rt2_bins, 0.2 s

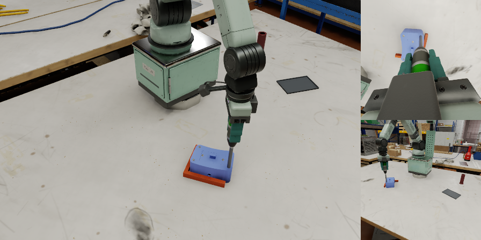R 442 -156 201, 0 0 -100, 79 -61 0, 34. Camera 875 -688 816, -59 48 -65, 63 78 0

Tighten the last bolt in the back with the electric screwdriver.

0 127 127 127 128 128 128 255
